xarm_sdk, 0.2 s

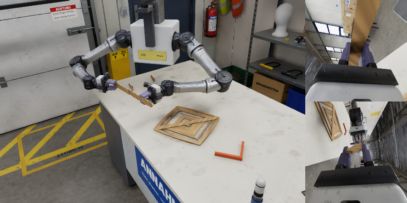R 449 -118 223, -2 100 0, 0 0 100, 31. L 560 123 222, 87 -50 0, -1 0 -100, 30. Base. Camera 1634 618 896, -80 -33 -51, -35 94 -6
right.set_servo_cartesian([449.2, -117.5, 222.9, 90.2, -0.1, -178.9])
right.set_gripper_position(278)
left.set_servo_cartesian([559.8, 122.6, 221.6, -90.3, -0.3, -119.9])
left.set_gripper_position(273)
base.move(0.0, 0.0, 0.0)

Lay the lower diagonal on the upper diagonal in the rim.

right.set_gripper_position(0)
left.set_servo_cartesian([559.8, 122.6, 221.5, -90.3, -0.2, -119.9])
left.set_gripper_position(13)
